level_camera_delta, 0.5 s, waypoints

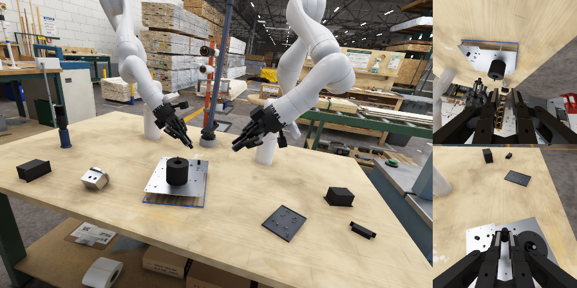R -87 309 752, 67 72 -19, -27 -1 -96, 12. L 98 245 607, -65 74 18, -7 17 -98, 23. Camera 501, 4 39 92, 99 -10 0

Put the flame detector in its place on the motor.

R496537558507483558488 L552500484482501435500
